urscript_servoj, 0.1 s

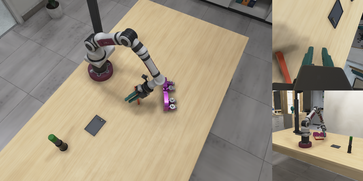R joints 1 50 94 -57 89 50, 308 -128 81, -52 -49 -70, -64 -32 70, 20. Camera 629 -577 1158, -25 43 -87, 86 51 0
servoj([0.0197, 0.8691, 1.6492, -1.0024, 1.5519, 0.8812])
rq_move(190)

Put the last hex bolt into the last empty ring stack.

servoj([0.1185, 0.8717, 1.6450, -0.9792, 1.5446, 1.0951])
